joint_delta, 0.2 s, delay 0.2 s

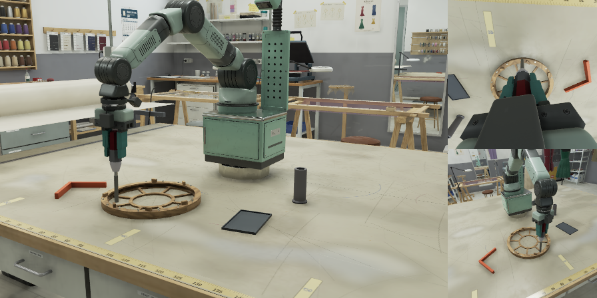R joints 1 53 -3 71 0 56 -15, 603 -68 191, 0 -5 -100, 21 -98 4, 32. Camera 1460 827 465, -83 -52 -22, -53 85 0

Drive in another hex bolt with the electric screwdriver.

R514503513508513485486468
